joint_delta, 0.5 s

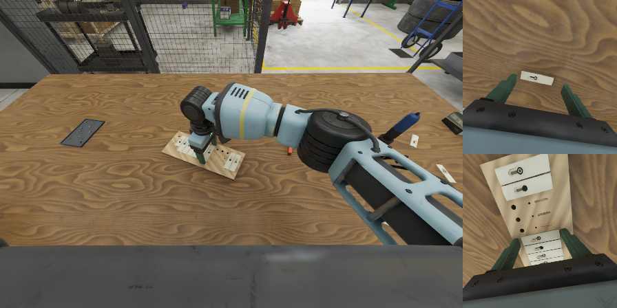R joints 109 -6 -89 61 78 -86 1, 539 85 784, 1 0 -100, -92 39 -1, 81. L joints 91 100 -81 77 -78 72 -19, 309 722 803, 1 -5 -100, 11 -99 5, 89. Torso joints 355. Base. Head 0 55. Camera 204 0 1245, 57 0 -82, 0 -100 0

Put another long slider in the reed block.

R499500499501498502502501 L480482473473519458475494
